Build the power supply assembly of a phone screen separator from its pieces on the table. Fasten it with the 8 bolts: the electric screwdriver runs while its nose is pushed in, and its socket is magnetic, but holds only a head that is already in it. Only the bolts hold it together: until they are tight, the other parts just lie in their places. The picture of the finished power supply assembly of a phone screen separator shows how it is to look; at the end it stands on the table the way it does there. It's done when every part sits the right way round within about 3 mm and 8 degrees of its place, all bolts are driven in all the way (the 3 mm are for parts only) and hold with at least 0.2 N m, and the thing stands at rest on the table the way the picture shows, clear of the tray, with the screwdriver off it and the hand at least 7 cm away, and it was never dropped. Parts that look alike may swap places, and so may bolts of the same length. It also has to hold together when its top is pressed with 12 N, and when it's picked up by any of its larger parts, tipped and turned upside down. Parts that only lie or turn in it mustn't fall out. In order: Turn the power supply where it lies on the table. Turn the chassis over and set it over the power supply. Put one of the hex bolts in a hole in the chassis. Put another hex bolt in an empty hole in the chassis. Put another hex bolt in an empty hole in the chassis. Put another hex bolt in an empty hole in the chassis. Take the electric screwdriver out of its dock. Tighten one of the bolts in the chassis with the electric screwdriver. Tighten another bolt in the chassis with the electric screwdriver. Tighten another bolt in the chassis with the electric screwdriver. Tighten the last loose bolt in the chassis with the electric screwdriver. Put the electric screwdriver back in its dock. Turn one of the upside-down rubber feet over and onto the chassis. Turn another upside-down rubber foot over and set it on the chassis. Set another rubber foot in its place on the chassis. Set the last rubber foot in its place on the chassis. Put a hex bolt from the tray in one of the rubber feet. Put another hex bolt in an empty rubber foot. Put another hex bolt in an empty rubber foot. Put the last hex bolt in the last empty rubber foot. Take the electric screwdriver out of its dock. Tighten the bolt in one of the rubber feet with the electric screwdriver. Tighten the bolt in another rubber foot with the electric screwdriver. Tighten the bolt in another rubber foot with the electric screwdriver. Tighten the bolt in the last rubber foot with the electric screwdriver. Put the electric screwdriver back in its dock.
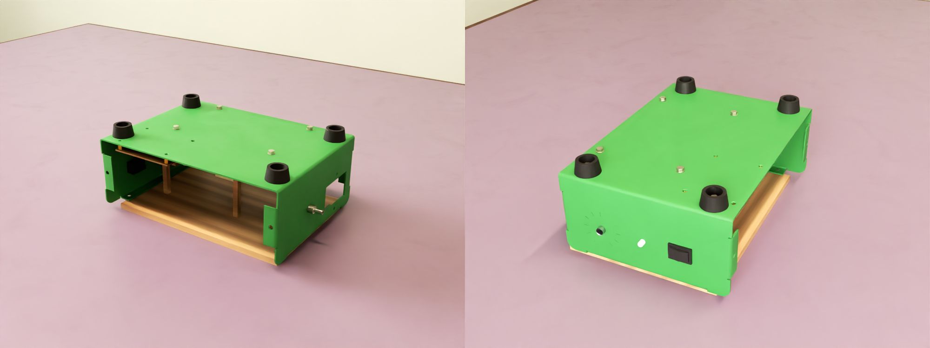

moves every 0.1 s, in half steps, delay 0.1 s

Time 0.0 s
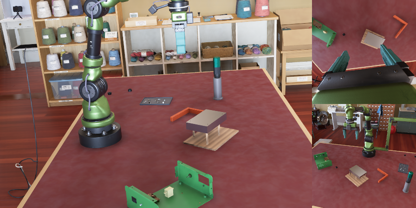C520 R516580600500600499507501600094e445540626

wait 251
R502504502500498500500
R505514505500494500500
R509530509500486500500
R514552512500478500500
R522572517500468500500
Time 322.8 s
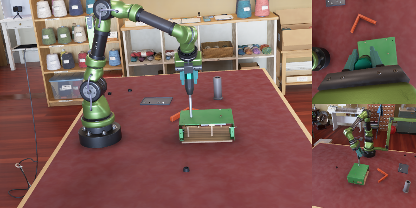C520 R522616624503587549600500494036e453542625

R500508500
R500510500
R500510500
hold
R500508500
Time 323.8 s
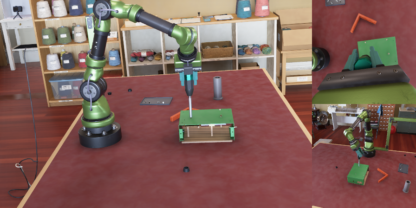C520 R522617624503587549600500494036e453542625

hold
R500508500
hold
hold
hold
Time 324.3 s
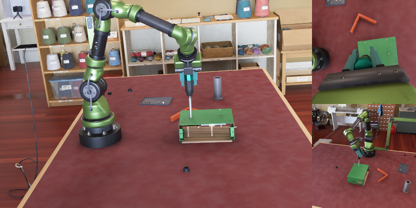C520 R522617624503587549600500494036e453542625

hold
hold
R500508502
hold
hold
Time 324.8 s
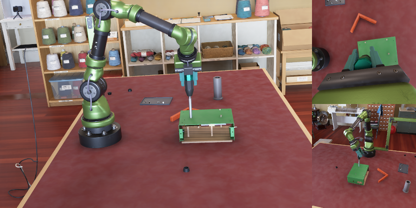C520 R522617624503587549600500494036e453542625

R500506500
hold
hold
R500508502
hold
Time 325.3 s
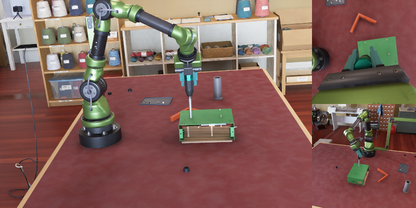C520 R522618624503587549600500494036e453542625

hold
hold
hold
hold
hold
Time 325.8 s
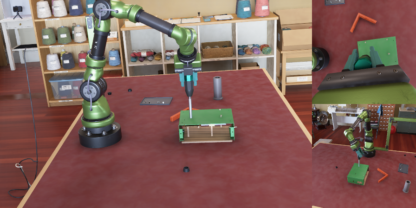C520 R522618624503587549600500494036e453542625

hold
R500508500
hold
hold
hold
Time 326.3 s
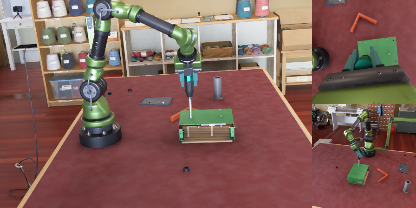C520 R522618624503587549600500494036e453542625

hold
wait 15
R500504500
R500502500
R500496500
R500490502
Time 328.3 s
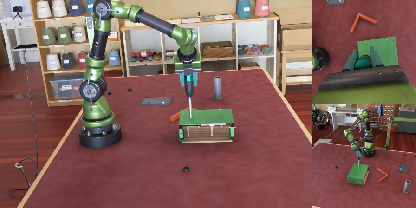C520 R522618624503587549600500494036e453542625

R502482502
R512470500
R527470496
R544478492
R564488492
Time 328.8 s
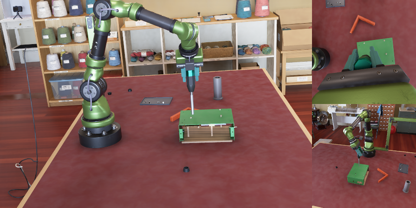C520 R525613624503587549600500494036e454542624

R578494492
R580498492
R574500491
R562504489
R546506493
